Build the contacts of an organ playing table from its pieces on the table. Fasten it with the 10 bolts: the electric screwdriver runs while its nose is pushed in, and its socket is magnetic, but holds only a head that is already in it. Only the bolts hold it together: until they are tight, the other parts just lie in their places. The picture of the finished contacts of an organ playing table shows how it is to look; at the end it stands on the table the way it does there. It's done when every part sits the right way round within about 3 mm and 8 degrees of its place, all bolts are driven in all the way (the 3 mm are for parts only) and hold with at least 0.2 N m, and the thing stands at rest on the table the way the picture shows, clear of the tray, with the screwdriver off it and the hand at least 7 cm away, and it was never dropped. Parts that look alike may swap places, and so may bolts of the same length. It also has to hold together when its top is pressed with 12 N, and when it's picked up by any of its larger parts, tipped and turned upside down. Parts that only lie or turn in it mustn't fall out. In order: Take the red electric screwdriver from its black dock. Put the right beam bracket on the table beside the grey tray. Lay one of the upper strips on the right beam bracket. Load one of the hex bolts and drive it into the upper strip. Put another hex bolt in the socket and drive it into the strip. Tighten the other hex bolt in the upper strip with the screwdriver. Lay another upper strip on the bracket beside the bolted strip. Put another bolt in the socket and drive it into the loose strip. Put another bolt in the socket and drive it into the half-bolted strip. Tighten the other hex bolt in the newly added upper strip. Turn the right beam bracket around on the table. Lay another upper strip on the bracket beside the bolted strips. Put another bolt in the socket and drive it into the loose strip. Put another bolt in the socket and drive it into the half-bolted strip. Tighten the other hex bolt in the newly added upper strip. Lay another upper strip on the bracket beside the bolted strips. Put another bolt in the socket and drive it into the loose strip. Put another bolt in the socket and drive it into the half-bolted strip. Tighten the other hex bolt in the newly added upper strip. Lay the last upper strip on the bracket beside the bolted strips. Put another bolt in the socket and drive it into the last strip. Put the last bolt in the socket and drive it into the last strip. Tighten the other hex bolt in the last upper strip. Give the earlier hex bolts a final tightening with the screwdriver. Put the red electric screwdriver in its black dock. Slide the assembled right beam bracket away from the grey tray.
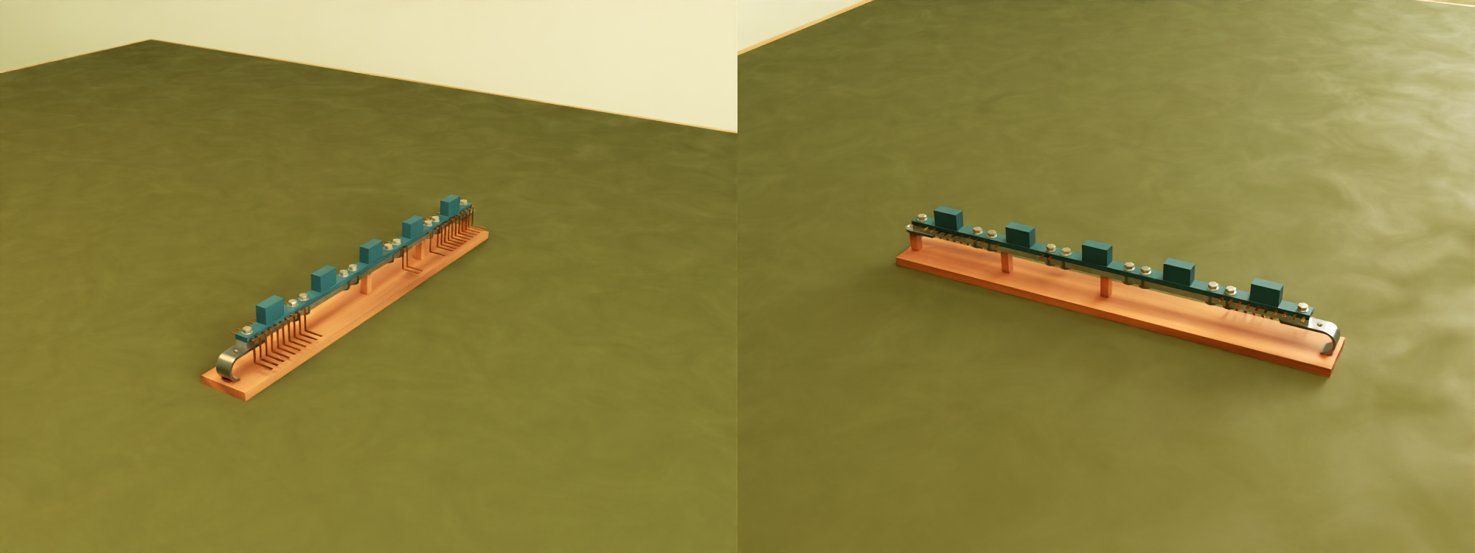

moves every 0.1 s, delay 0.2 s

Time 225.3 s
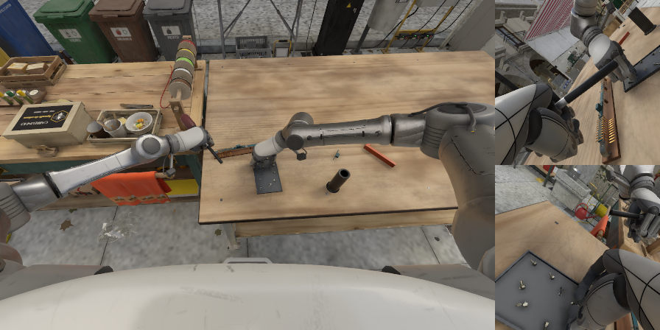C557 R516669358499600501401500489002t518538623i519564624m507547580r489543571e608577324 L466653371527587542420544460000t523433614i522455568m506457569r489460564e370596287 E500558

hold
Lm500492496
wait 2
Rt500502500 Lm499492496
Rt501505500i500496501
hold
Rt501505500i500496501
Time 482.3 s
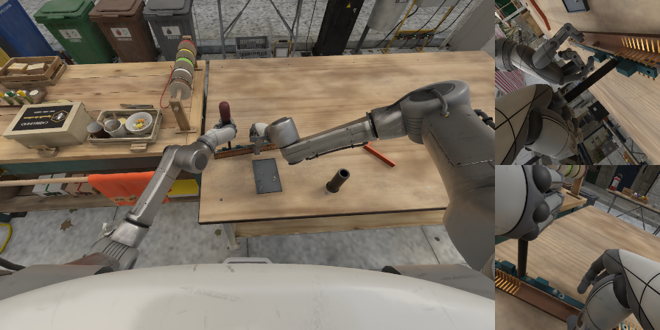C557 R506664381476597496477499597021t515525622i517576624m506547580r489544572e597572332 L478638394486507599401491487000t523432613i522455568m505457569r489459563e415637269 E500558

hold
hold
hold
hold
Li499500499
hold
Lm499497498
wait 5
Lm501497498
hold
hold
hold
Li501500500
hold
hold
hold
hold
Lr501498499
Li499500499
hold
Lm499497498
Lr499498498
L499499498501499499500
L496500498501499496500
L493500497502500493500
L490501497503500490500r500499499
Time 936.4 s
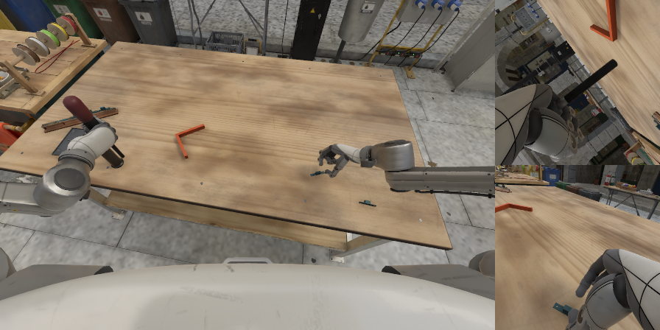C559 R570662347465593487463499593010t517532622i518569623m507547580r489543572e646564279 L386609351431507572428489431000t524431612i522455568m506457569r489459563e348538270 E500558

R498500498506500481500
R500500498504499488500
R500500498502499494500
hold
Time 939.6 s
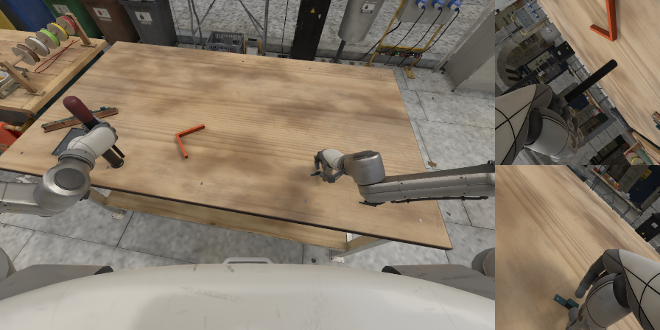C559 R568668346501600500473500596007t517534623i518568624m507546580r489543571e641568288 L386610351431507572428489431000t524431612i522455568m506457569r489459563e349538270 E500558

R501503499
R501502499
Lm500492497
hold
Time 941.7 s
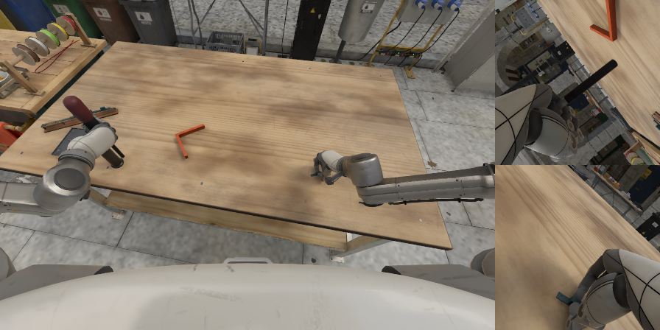C559 R568670346501600501473500596000t518541622i519561624m507547573r489544565e640570288 L386610351431507572428489431000t524431612i522455568m506457569r489459563e349538270 E500558

Rt500504499m500501498r500501498
Rt500504499
Rt500505498r500501499
R500499499t500505498 Lm500493496
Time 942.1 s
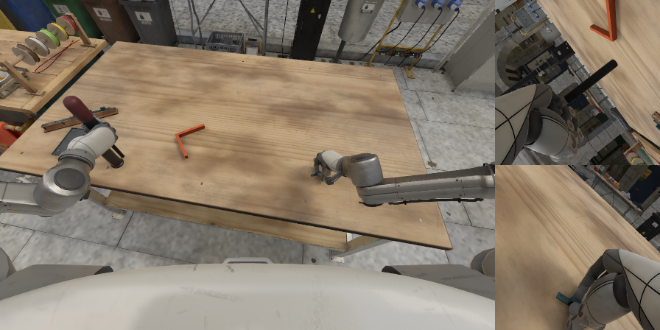C559 R568670346501600501473500596000t518541622i519561624m507548570r489545563e640570288 L386610351431507572428489431000t524431612i522455568m506457569r489459563e349538270 E500558

R500498499t500505498
R500496499t500504499
R500493499t500504499
R501491499t500504499
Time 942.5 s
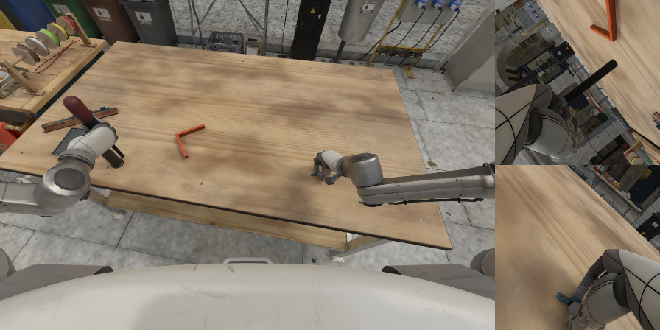C559 R568670346501600501473500596000t518541622i519561624m507548569r489546562e640570288 L386610351431507572428489431000t524431612i522455568m506457569r489459563e349538270 E500558

R501490499500501500500t500505498
R500490499t500505498
R500494500t500505498
Rt500504499
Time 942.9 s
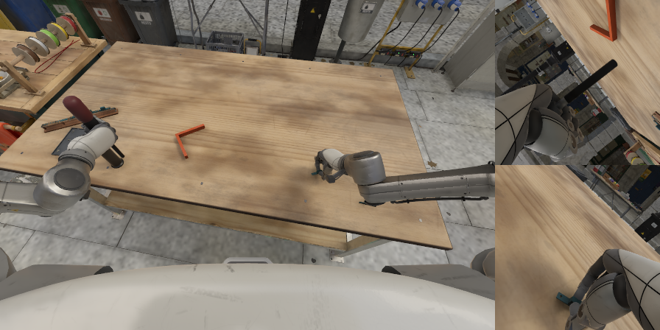C559 R568667346501600500474500597000t518541622i519561624m507548569r489546562e641568288 L386610351431507572428489431000t524431612i522455568m506457569r489459563e349538270 E500558

R500499499t500504499
Rt500504499
Rt500505498 Lm500492496
Rt500505498
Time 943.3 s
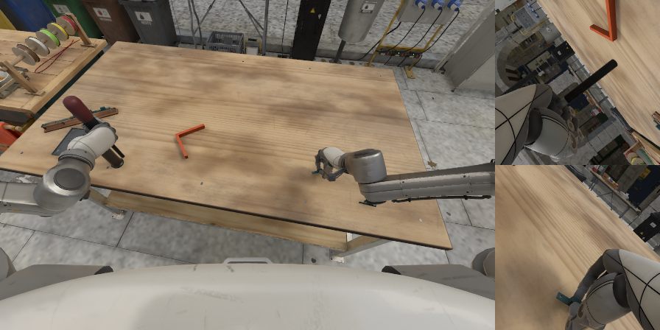C559 R568665347501600500474500597000t518541622i519561624m507548569r489546562e641567288 L386610351431507572428489431000t524431612i522455568m506457569r489459563e349538270 E500558

Rt500505498
Rt500504499
Rt500504499 Li500499498
Rt500504499
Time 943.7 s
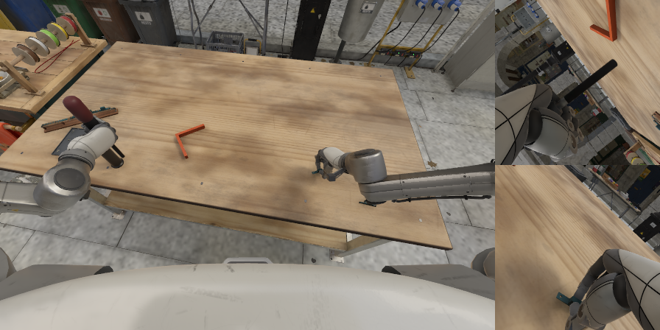C559 R568665347501600500474500597000t518541622i519561624m507548569r489546562e641567288 L386610351431507572428489431000t524431612i522455568m506457569r489459563e349538270 E500558

Rt500505498
Rt500505498
R501496499t500505498
R500490499t499504499
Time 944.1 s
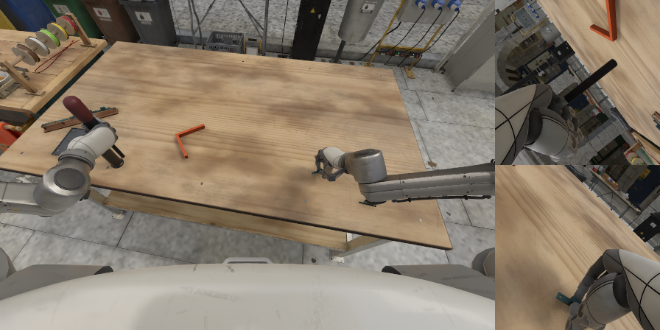C559 R568665346501600500474500597000t518541622i519561624m507548569r489546562e641567288 L386610351431507572428489431000t524431612i522455568m506457569r489459563e349538270 E500558

R500483499t499504499
R501477499t499504499 Li499500499
R501477499t499505498
R501483499t499505498 Lr499500498
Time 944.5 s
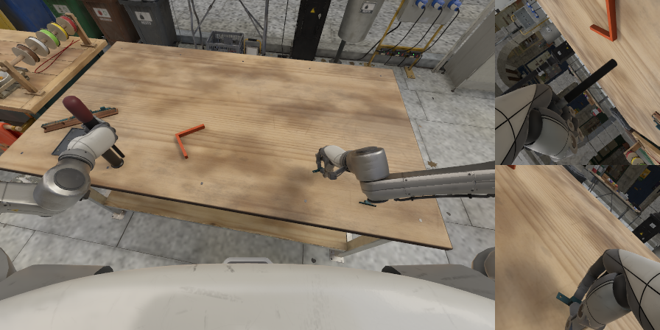C559 R568661346501600500474500597000t518541622i519561624m507548569r489546562e642564287 L386610351431507572428489431000t524431612i522455568m506457569r489459563e349538270 E500558

R501490500t499505498
Rt499504499
Rt499504499
Rt499504499
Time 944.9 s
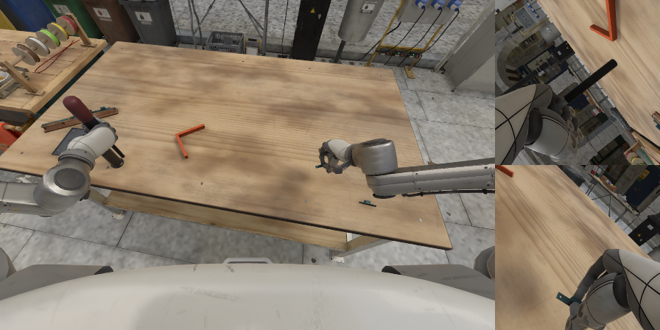C559 R568654347501600501474500597000t518541622i519561624m507548569r489546562e643559286 L386610351431507572428489431000t524431612i522455568m506457569r489460563e349538270 E500558

Rt499505498 Li500500499r500499497
Rt499505498
Rt499505498 Lr501499497
Rt499505498 B500501500
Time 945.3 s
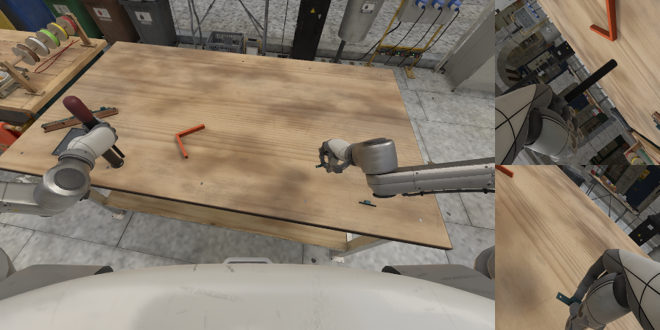C559 R568654347501600500474500597000t518541622i519561624m507548569r489546562e643559286 L386610351431507572428489431000t524431612i522455568m506457569r489460563e349538270 E500558

Rt499504499 B501504500
Rt499504499 Lr500499498 B502510500
R499499499t499504499 B504516500
Rt499505498 B505521500
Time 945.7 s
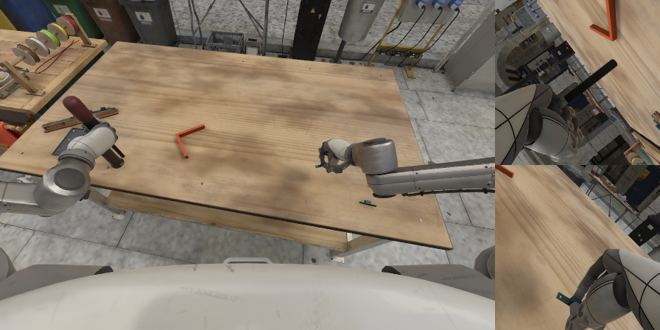C559 R568654347501600500474500597000t518541622i519561624m507548569r489546562e643559286 L386609351431507572428489431000t524431612i522455568m506457569r490459563e348538270 E500558

Rt499505498 B506526500
Rt499505498 B507532500
Rt499505498 Lm500492497 B508536500
Rt499504498 B509541500
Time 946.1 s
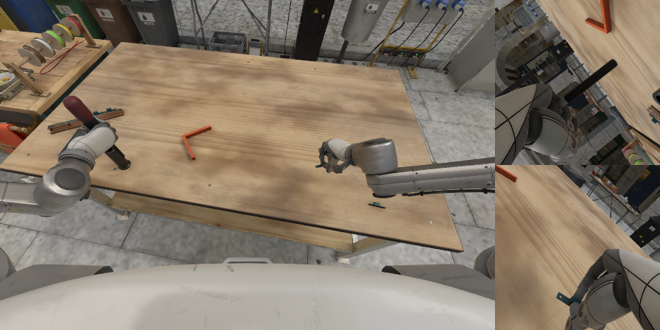C558 R565653344501600500474500597000t518541622i519561624m507548569r489546562e639559283 L382609349431507572428489432000t524431612i522455568m506457569r490459563e345537268 E500558

Rt499504499 B511546500
Rt499504499 B512550500
Rt499505499 B512553500
Rt499505498 Lm499493496 B513557500
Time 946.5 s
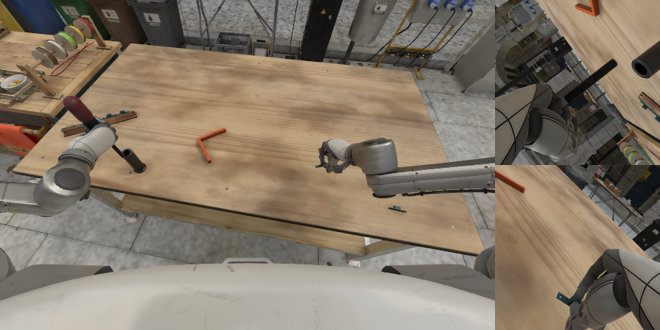C559 R568653346501600501473500596000t518541622i519561624m507548569r489546562e643558287 L386608349430507571429489431000t524431612i522455568m506456569r490459563e349537267 E500558

Rt499505498 Li500500498 B514561500
Rt499505498 B514564500
Rt499505499 B515566500
Rt499504499 B516568500
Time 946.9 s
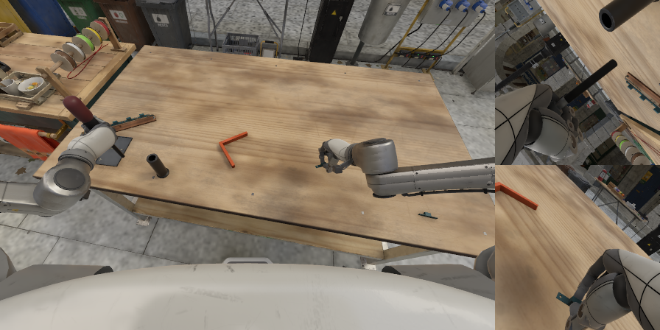C558 R568653346501600500475500597000t518541622i519561624m507548569r489546562e642558285 L386608353432507573427489432000t524431612i522455568m506456569r490459563e347537272 E500558

Rt499504498 Lr499499498 B516570500
Rt499505498 Li500500499 B516571500
Rt499505498 B516571500
Rt499505499 Lm500493495 B517572500
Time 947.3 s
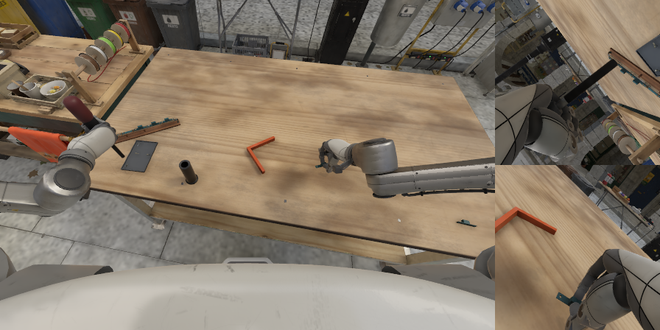C557 R562654348501600500475500597000t518541622i519561624m507548569r489546562e636559287 L380609353431507572428489432000t524431612i522455568m506457569r489459563e342538272 E500558

Rt499505499 B517572499
Rt498505498 B516571499
Rt498505498 B516570500
Rt498505498 Lr500499497 B516569500
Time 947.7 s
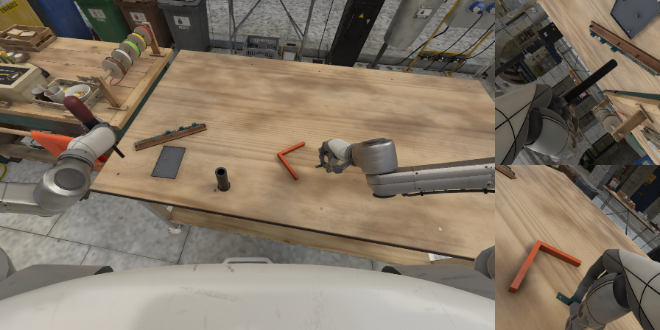C558 R565653345501600500474500597000t518541622i519561624m507548569r489546562e640558285 L383608350431507572428489432000t524431612i522455568m506457569r489459563e345537269 E500558

Rt498504498 B515567500
Rt498504498 Lm500492496r501499497 B515565500
Rt498504498 B514563500
Rt498505499 B513560500
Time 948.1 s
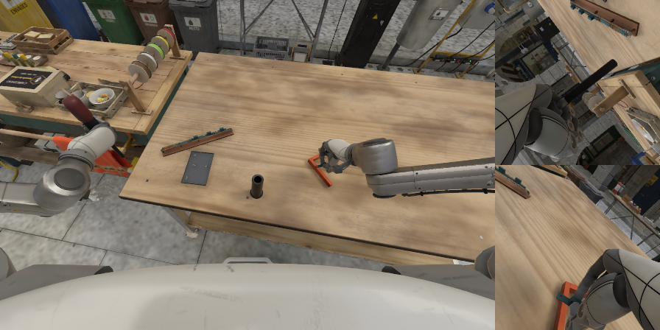C558 R566654347501600500474500597000t518541622i519561624m507548569r489546562e641560287 L384610352431507572428489432000t524431612i522455568m506457568r489459563e347539271 E500558

Rt498505499 Lr500499498 B513556500
Rt498505499 B512552500
Rt498505498 Lm500492497 B511548500
Rt498505498 B510544500
